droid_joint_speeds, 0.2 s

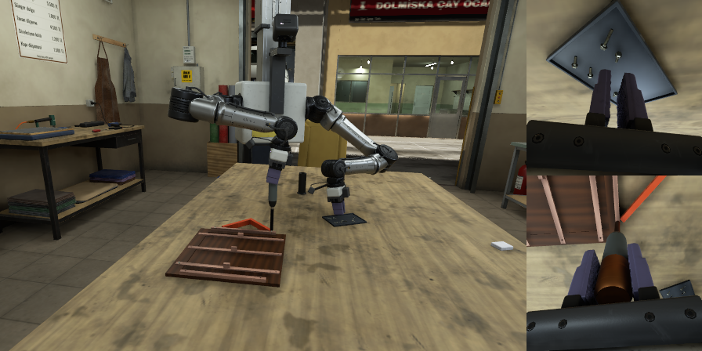R joints 94 29 -103 108 91 -90 4, 467 -120 973, -6 -20 -98, -96 28 0, 30. L joints 43 44 -74 123 42 -98 118, 385 190 801, 15 16 -98, -71 70 0, 12. Torso joints 328. Base. Camera 1402 -413 1235, -93 26 -25, 26 96 2

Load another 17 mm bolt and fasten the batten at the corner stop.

[0.00, 0.00, 0.00, 0.00, 0.00, 0.00, 0.00, 1.00, 0.00, 0.00, 0.00, 0.00, 0.00, 0.00, 0.00, 0.88, 0.000, 0.000, 0.000, 0.00]
